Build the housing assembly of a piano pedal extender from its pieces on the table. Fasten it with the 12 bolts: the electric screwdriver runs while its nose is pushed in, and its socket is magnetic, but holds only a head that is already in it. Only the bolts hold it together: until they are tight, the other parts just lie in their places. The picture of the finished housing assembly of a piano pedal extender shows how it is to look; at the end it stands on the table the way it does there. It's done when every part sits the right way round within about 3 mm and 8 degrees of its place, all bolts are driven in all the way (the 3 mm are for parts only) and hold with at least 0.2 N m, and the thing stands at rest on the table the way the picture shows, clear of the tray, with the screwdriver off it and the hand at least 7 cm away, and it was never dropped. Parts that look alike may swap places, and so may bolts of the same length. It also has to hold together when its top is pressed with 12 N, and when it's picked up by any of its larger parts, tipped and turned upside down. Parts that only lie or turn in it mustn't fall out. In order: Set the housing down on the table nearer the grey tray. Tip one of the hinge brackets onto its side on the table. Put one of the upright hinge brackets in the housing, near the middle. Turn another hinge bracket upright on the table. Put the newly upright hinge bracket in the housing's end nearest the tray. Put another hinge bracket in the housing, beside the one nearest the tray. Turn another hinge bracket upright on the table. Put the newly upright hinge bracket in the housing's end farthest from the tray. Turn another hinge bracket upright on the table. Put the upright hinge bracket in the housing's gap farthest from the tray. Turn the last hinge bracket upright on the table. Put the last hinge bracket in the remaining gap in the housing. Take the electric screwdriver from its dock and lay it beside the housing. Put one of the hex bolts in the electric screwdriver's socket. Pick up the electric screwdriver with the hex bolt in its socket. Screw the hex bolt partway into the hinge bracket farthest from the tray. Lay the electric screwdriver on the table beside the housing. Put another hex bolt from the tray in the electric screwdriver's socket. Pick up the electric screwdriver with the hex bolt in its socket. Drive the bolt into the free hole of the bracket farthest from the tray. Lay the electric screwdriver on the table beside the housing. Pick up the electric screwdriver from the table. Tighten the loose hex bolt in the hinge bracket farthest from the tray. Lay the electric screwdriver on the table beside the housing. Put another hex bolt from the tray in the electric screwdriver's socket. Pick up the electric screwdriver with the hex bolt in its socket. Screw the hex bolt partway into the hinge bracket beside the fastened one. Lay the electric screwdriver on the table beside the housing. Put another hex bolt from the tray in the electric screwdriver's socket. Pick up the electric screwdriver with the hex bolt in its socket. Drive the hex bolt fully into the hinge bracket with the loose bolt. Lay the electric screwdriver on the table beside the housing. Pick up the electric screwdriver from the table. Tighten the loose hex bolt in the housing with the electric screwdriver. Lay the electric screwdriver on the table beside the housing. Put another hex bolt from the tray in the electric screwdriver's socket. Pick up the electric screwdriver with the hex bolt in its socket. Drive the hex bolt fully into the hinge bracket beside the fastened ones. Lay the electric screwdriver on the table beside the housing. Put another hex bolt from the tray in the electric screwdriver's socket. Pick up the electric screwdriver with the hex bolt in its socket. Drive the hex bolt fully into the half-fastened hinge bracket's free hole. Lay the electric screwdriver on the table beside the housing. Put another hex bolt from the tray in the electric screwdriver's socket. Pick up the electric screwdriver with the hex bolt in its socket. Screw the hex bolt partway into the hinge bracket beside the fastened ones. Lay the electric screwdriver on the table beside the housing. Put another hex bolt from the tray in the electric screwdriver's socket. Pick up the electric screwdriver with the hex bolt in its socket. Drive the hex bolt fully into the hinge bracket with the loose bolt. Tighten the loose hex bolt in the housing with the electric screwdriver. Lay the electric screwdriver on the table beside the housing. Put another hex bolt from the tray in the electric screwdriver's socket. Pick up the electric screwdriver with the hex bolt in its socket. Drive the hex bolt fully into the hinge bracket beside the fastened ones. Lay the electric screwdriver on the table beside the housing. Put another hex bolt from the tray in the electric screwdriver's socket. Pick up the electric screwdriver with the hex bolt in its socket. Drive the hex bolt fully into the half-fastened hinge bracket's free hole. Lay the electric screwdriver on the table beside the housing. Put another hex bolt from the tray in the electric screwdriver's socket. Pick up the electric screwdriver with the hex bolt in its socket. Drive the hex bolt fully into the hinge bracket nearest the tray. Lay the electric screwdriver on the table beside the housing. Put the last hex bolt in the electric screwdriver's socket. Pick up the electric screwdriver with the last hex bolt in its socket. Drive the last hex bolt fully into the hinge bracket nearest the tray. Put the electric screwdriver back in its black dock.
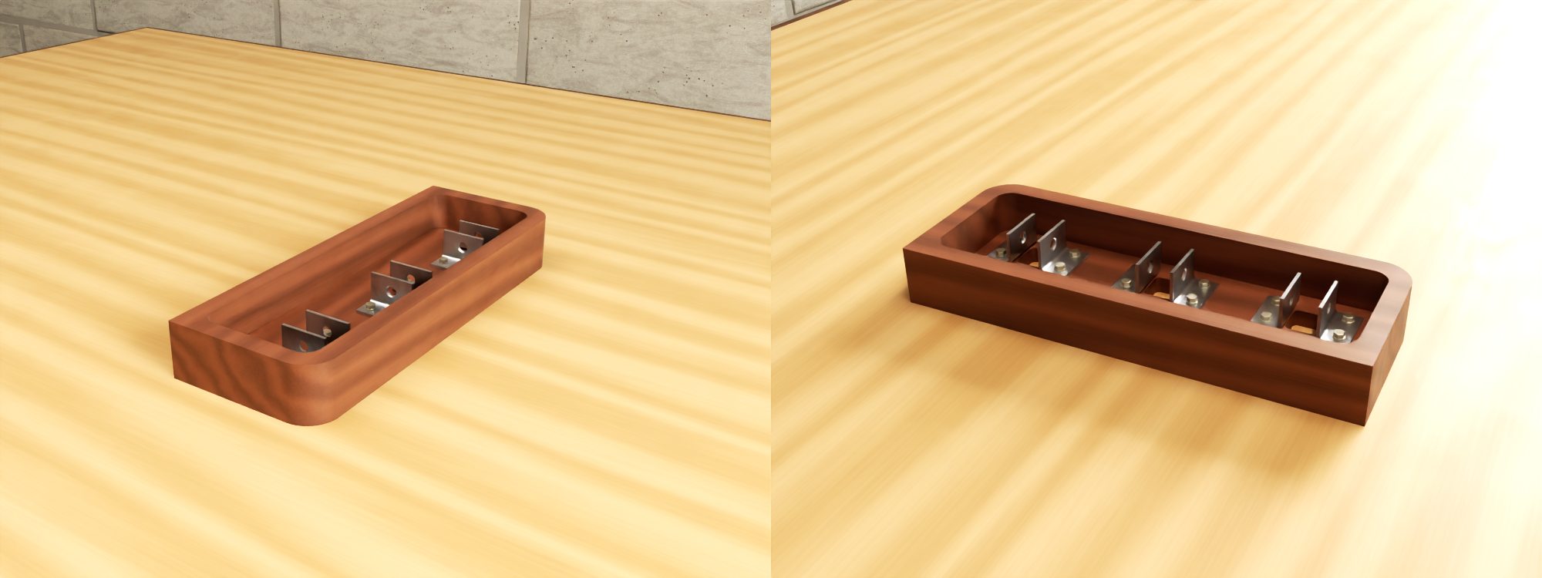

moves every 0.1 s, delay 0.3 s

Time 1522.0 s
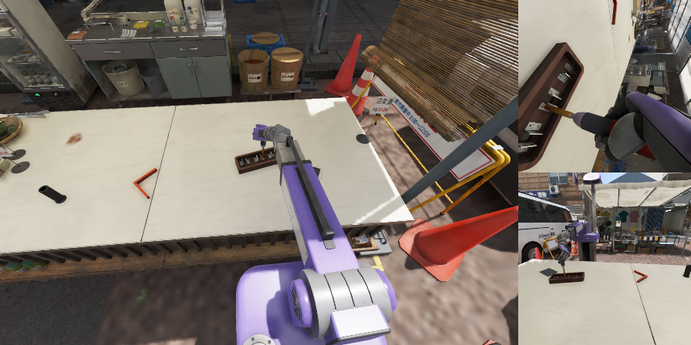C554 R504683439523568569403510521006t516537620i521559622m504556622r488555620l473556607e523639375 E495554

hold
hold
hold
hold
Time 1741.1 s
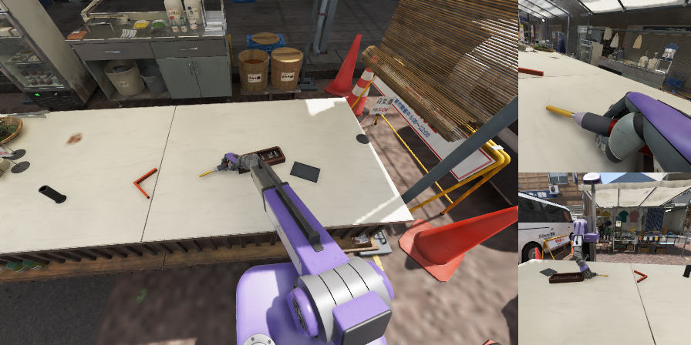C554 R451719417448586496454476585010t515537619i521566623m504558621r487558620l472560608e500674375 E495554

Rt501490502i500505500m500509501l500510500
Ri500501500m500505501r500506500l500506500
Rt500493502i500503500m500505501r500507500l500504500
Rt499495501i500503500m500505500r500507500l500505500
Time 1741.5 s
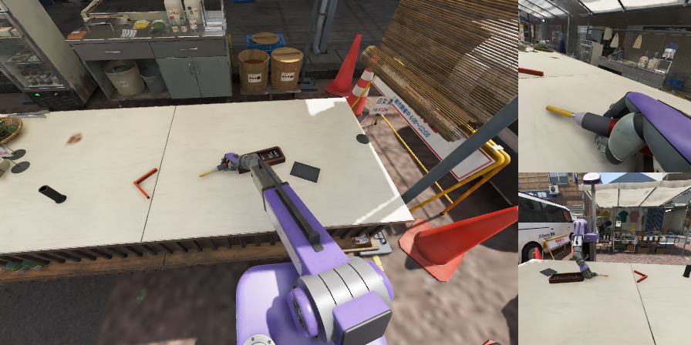C554 R451718417448586496454476585018t515534620i521569623m504563622r487562620l473565608e500673375 E495554

R501499499i500503500
Rt500499500i500499500m500501500r500501500l500502500
Rt500497500i500501500m500503500r500503500l500503500
Rt500496500i500502500m500504500r500504500l500504499
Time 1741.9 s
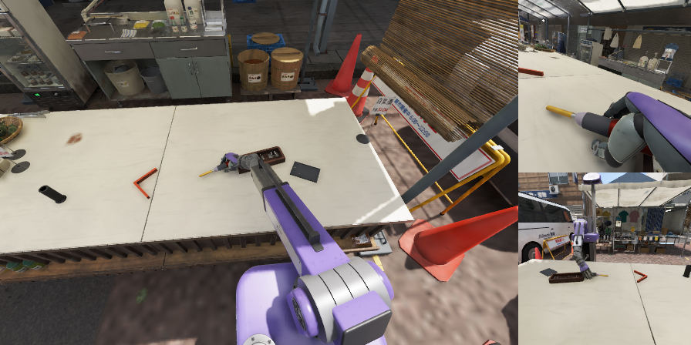C554 R451718417448586496454476585031t515525622i521573623m504570623r487570620l473572608e500673375 E495554

Rt500496500
hold
hold
hold
Rt500496500i500504500m500504500r500503500l500503499
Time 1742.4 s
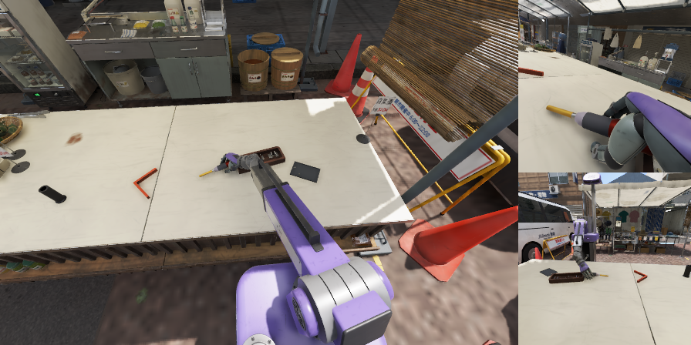C554 R451718416448586496454476585038t515521622i521575623m504574623r487575620l472577607e500673375 E495554

Rt500493500i500507500m500507500r500507500l500506499
R501498500t500493500m500507500l500506499
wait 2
R501499499
hold
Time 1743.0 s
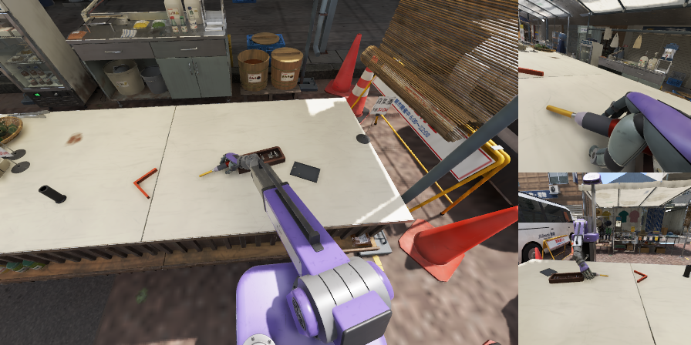C554 R451718416448586496454476585050t515515622i521580623m504580623r487581620l472582606e500673375 E495554

hold
R501498499
R502493498
R503487497
R505479495
R506473494
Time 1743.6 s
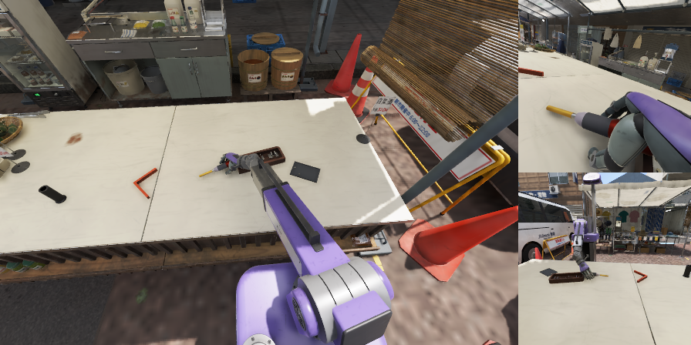C554 R451718416448586496454476585054t515513622i521582623m504582623r487582620l472583606e500673375 E495554

R505468495
R503468498
R501479500
R501490500
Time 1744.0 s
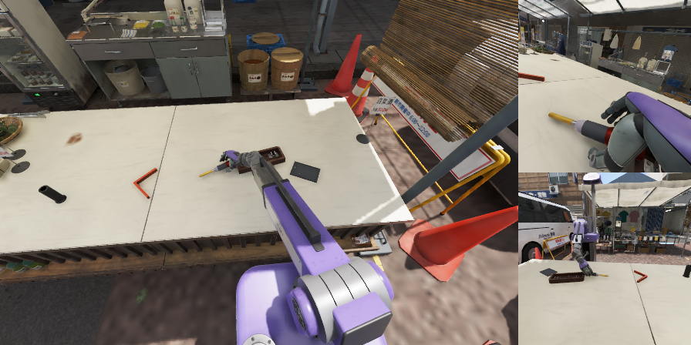C554 R453710415449586496454476585054t515513622i521582623m504582623r487582620l472583606e501667373 E495554

hold
hold
hold
hold
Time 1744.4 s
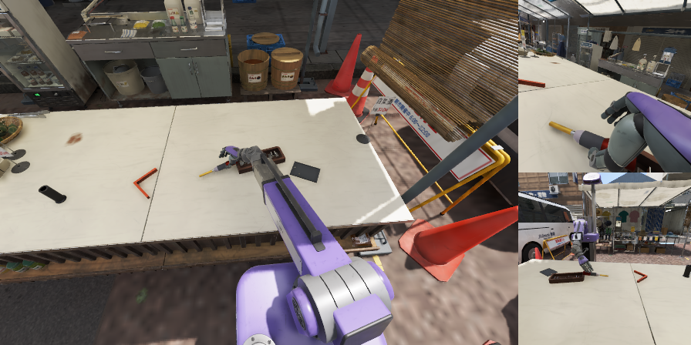C554 R453703415449586496454476585054t515513622i521582623m504582623r487582620l472583606e501660372 E495554

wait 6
Ri499501500
Rt500496501i499505500m500494499r500498499
Rt500489502i497512499m500480493r500487498l501492501
Rt500482501i496518497m501465480r501467485l504470497
Rt500481499i495517496m501465471r503458470l507457482
Rm503474473r504464462l508459467
Rt500493499r503480472l506477468
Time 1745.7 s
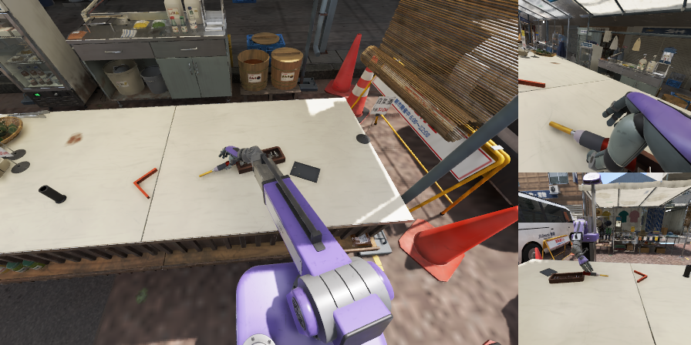C554 R453704415449586496454476585058t515507623i519590622m504570619r487575619l473579607e502660372 E495554

Rm500495492l503492483
Rm500498496l501499493
Rr500499498l502499497
hold
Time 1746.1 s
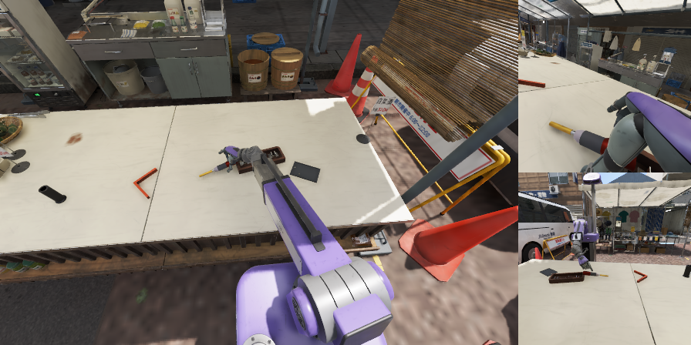C554 R453703415449586496454476585065t515490622i515603619m506538590r491533581l480533576e502660372 E495554

R502499499t500502500i500499501l502500498
R510497499500498499500t500505500i500496502l501500499
R521495498500497498500t500509500i500492502
R533493498500494497500t500510500i500490503
R541494499501492496500t500510499i499490501
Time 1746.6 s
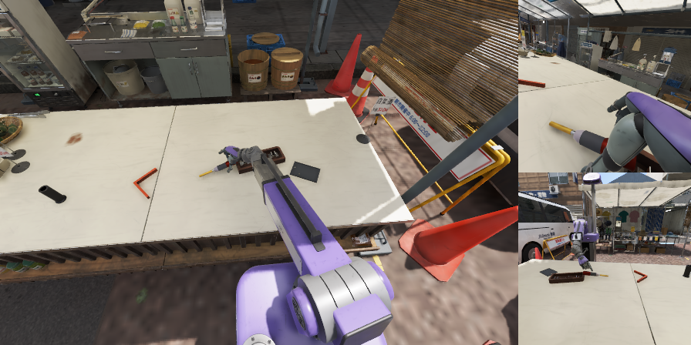C554 R453704415449586496454476585064t515491622i515603619m506536587r491531579l481532571e502660372 E495554

R548496499501489495500t500510494i499492498
R553499499501487493500t500511488i500492492
R555500498501485492500t501510486i501491487
R555499498502484492500t501510489i502490486
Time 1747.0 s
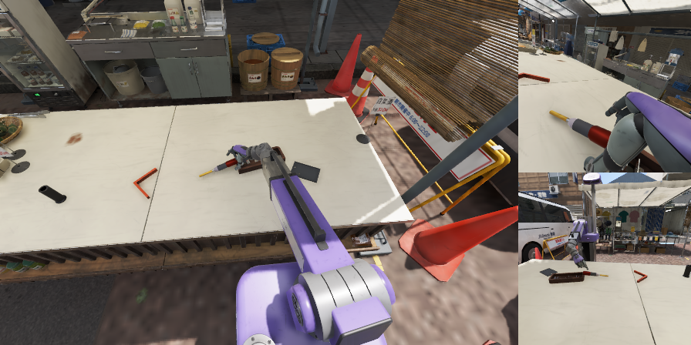C554 R466702414453588493446478581046t515503622i515591621m506536587r491531578l481532571e510658373 E495554

R555499499503483492500t501509493i501490491
R554499500503483491500t501510496i501490496
R555500500504482491500t501510498i501490499
R556501499504482491500t501511498i501490499
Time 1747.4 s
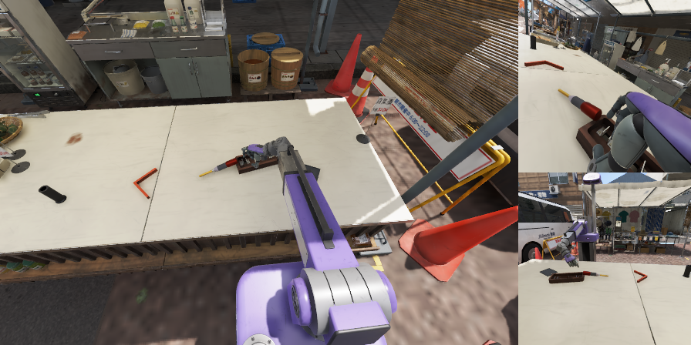C554 R486702413463592487429481568027t516516607i516579608m506536587r491531578l481532571e527655378 E495554

R555502498505482491500t501509499i502490499
R554503497505482491500t501507499i501495499
R555505497505482492500t500505500i501495499
R556506498505482493500t500502500i500499499
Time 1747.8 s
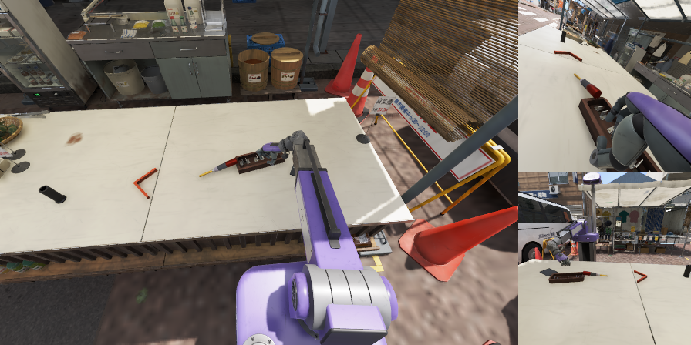C554 R508702413477596486414486550009t517528604i517568605m506536587r491531578l481532571e542653384 E495554

R555509497506483493500t500498499i501494498m500499498r500500498l501500499
R554511495506484493500t501505496i502487493m500498496r500499496l502499497
R552516494506485494500t502513492i504482489m500498496l502499496
R549520495505487495500t502514493i503487492m500498496r500499496l502499496
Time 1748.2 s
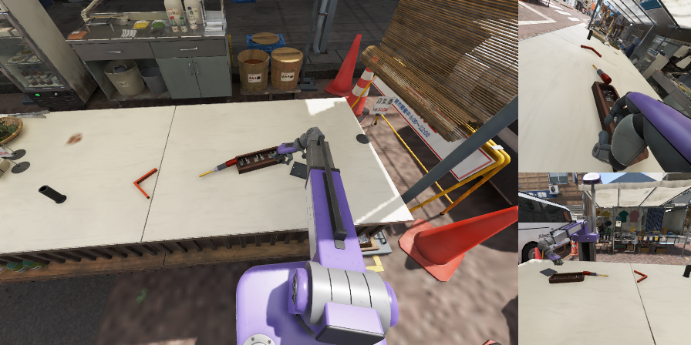C554 R529704412489599490404492528000t518534604i519562604m506536587r491531578l481532571e556652388 E495554

R541524497504489496500t499498502i498509505m500501503r500501502l500501502
R532526499503492497500i498510506m500501503l500501502
R519525500503494498500t499496503
R509522500m500502502l500501502
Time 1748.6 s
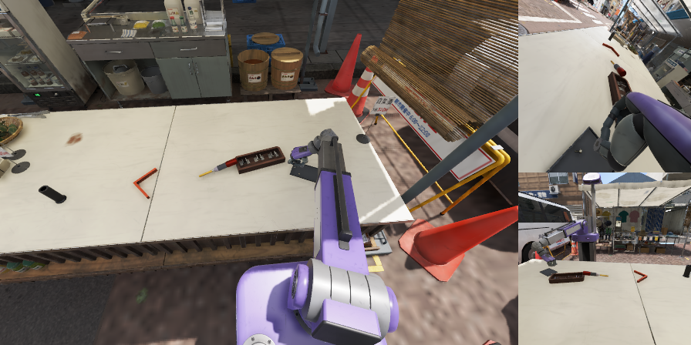C554 R548711411496600496401497510000t519540600i521550598m506534582r491530575l483531566e570655390 E495554

R502513500501498499500t500499502
Rm500501501
hold
R500499499
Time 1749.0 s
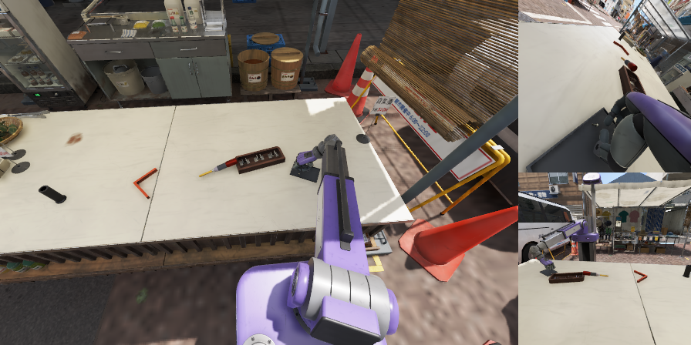C554 R555720411498600499400498503000t518536603i519560604m506536586r491531578l482532569e576662391 E495554

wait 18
R500500497
R498501493
R497502490
R497503488
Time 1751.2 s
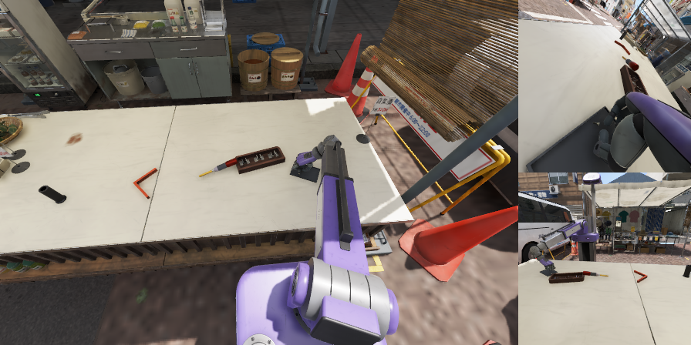C554 R555721411499600499400499502000t518536604i519560604m506536587r491532578l482532570e576663391 E495554

R498504490
R499505494
R500505498
R500505500
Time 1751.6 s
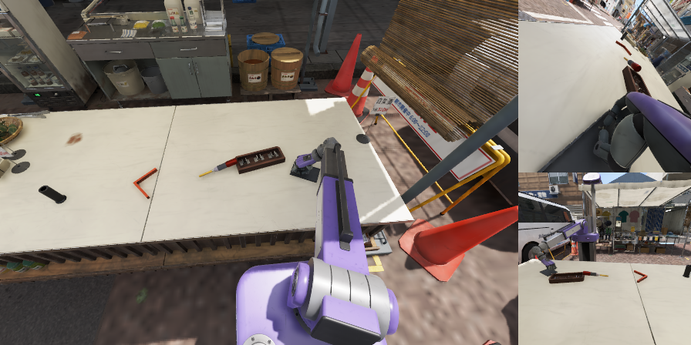C554 R554722408499600499400499502000t518536604i519560604m506536587r491532578l482532570e575664388 E495554

R500504500
hold
hold
hold
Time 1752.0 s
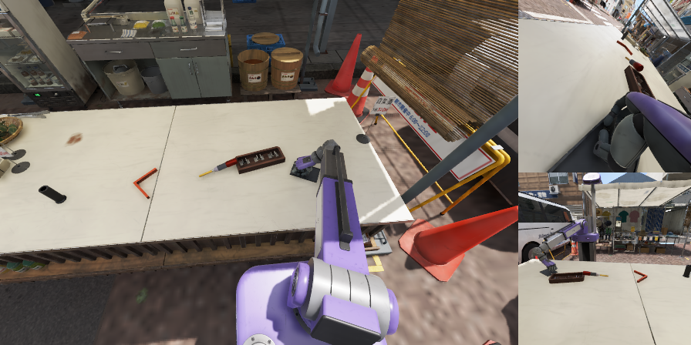C554 R553724407499600499400499502000t518536604i519560604m506536587r491532578l482532570e575666387 E495554

hold
hold
Ri500500501
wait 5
Ri499501501
hold
R500499499t500500499
R500498500
hold
R500499501t500500501i500501500
R500501500t500500501i500500499
R500502500i500498498
Rt500503499i501496498m500499498r500499498l501500500
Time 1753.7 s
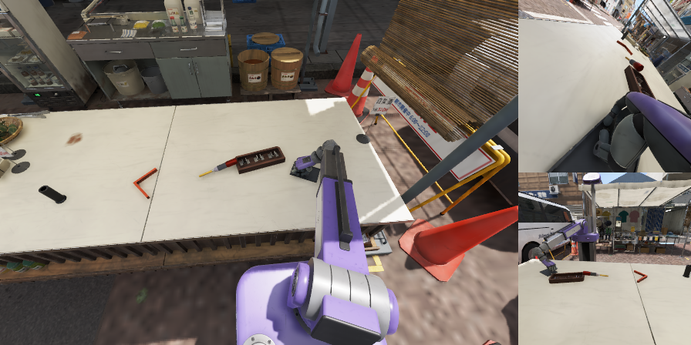C554 R553724407499600499400499502000t518536603i518560605m506536587r491532578l482532570e575666387 E495554

Rt500505497i501494497m500498496r500499496l501499496
Rt501506497i501494497m500498496l502499496
Rt501505498i501495498m500498496r500499496l502499496
Rt501504499m500498496r500499496l502500496
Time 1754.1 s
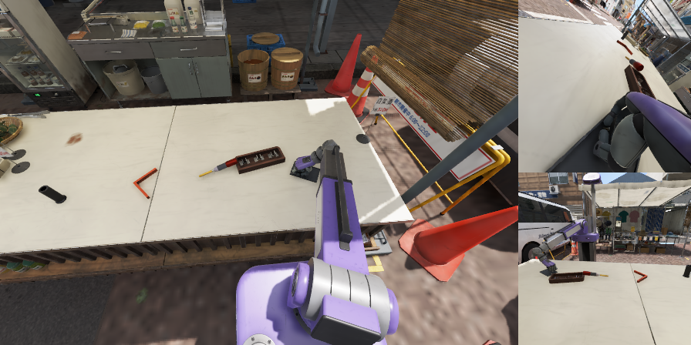C554 R553725407499600499400499502000t518536604i519559603m506536586r491532578l482532570e575666388 E495554

Rt500504499i500497499m500499496r500499496l501499496
Rt500504499i501497499m500499496r500499496l501499496
Rt500504498i501496498m500499496r500499496l500499496
Rt500505498m500499496r500499496
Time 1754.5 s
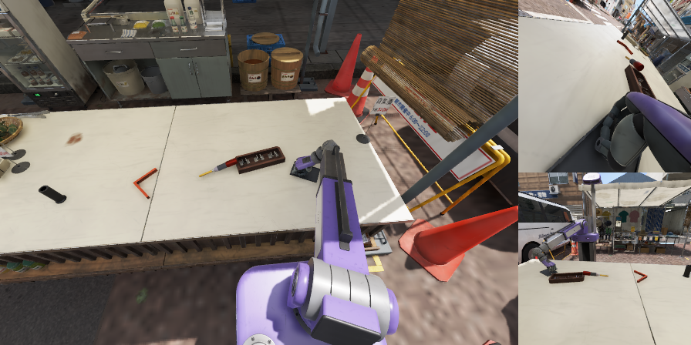C554 R553725407499600499400499502000t518541602i520554601m507534581r491530574l483531565e575667388 E495554

Ri500496498m500499496r500499496l500500498
Rm500499496r500499496l500501498
Rm500500496r500500496
R500500500500499500500r500500496
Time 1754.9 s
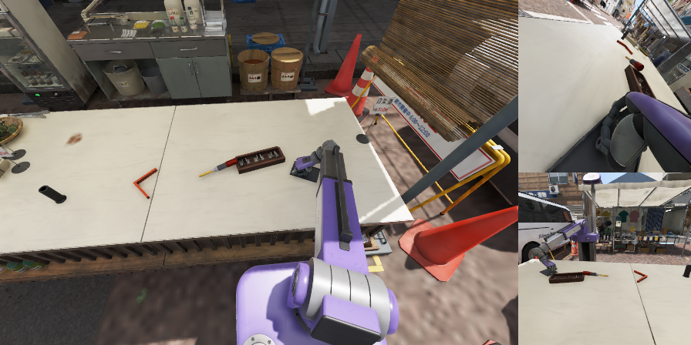C554 R553725407499600499400499502000t518542603i520553602m507532576r492529570l484530560e575667388 E495554

R500501500m500501498
Rm500501498r500500497
hold
Rm500500499
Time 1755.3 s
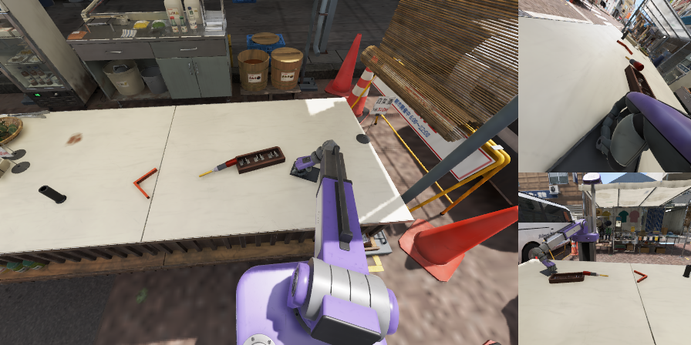C554 R553725407499600499400499502000t518543603i520554602m507532572r492528566l483531557e575667388 E495554

Rl501500500
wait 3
R500498500t501504498l500500501
R500495500t501503498i501497498
R501492502t500502498
R502489503m500500501r500501499
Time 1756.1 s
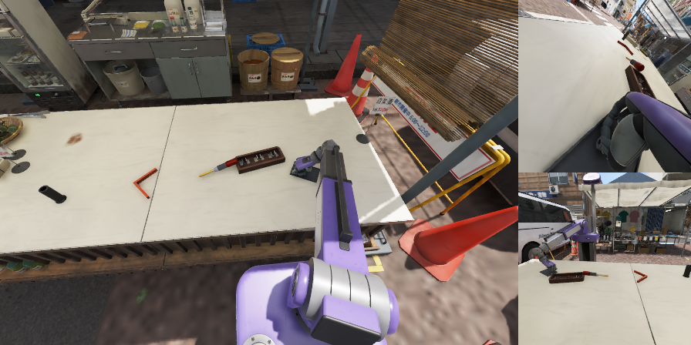C554 R553725408499600499400499501000t518543603i520554602m507533570r492528564l483531556e575667388 E495554

R504489506t500502499i500498499l501500502
R504491509m500500502
R503494508m500500502r500501500l501500503
R502497505m500500502
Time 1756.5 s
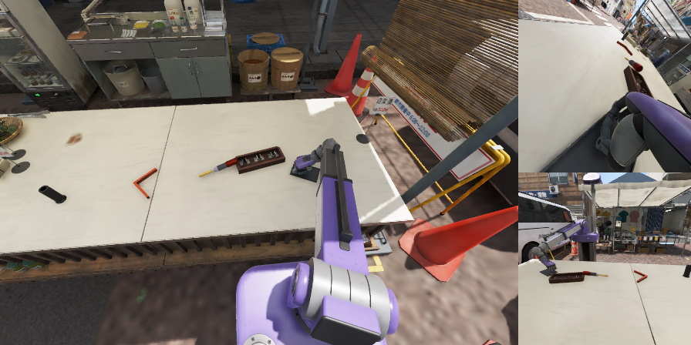C554 R553723408499600499400499501000t518542603i520553602m507533570r492528564l483531556e575665389 E495554

Rm500500502r499500500
Rr499500500l500500502
Rm500500502
hold
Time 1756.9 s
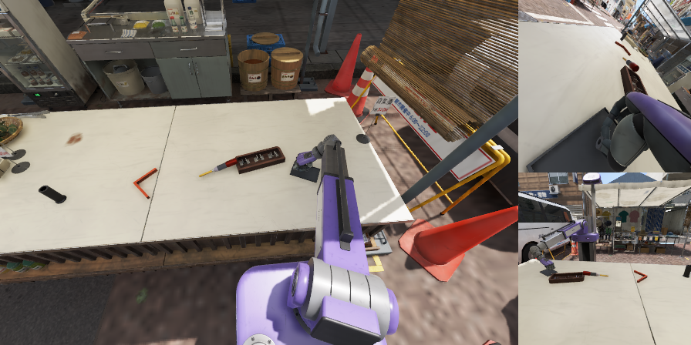C554 R554720411499600499400499501000t518542603i520553602m507532572r492530565l483531558e576663391 E495554

Rl501500502
hold
R499499499
R494493499501501500500r500500499
R487485498501503500500
R475480497501505500500t500502499
R462480497500507500500r500500499
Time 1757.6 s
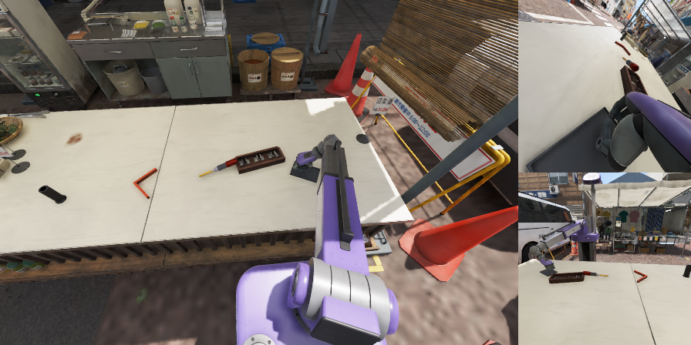C554 R554720411499600499400499501000t518542603i520553602m507532574r492529567l483531560e576663391 E495554

R451483497501510501500
R446485497501512501500
R444488497501513501500
R443489497501514501500
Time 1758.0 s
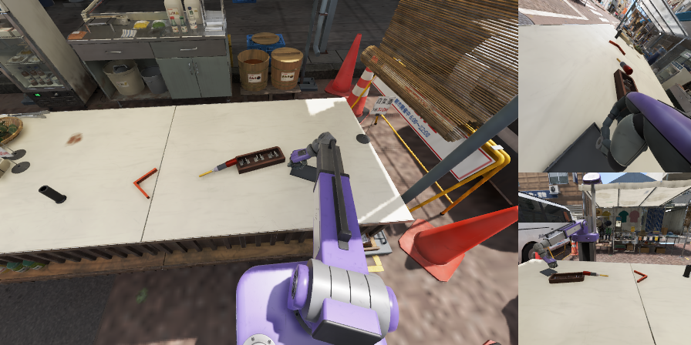C554 R544714411499600500400499508000t518542603i520553602m507532574r492529567l483531560e569657388 E495554

R443491496502515502500
R443492496502516502500
R443494494502517502500
R444496493502517501500
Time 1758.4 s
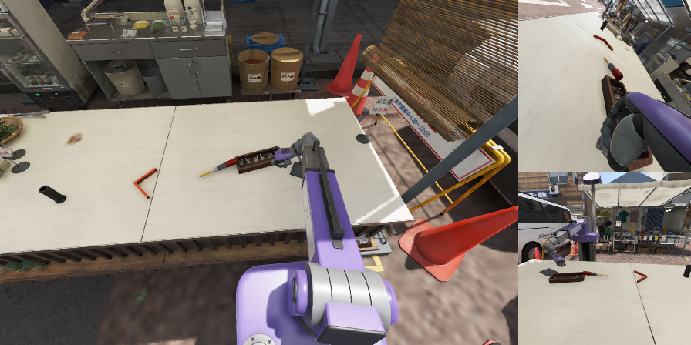C554 R522709410499600501403499526000t518542603i520553602m507532574r492529567l483531560e551653382 E495554

R444498492502517501500
R442498493502518501500
R440498494503518501500
R438498495503518501500
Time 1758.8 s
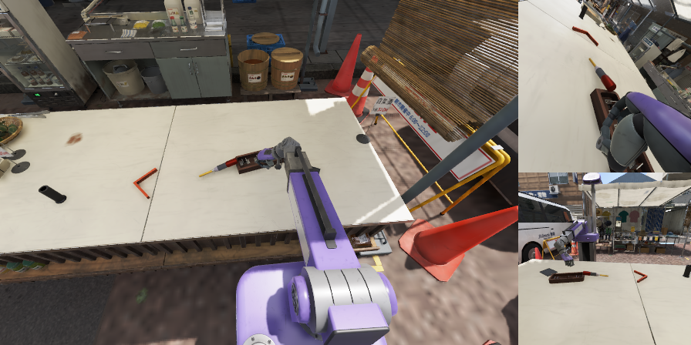C554 R501707408498600503411497546000t518542603i520553602m507532574r492529567l483531560e532651373 E495554

R437500496503518501500
R438501496502518501500
R441503497502518501500
R442504497502518500500
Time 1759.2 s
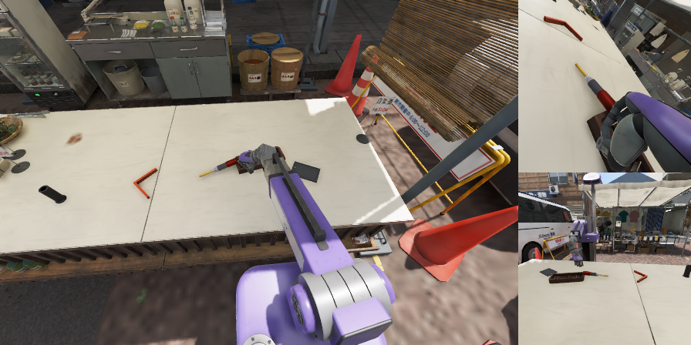C554 R478707406499600505424496565000t518542603i520553602m507532574r492529567l483531560e512651365 E495554

R443505496502517500500
R442506495502516500500
R442508496502515500500
R442509498502515500500
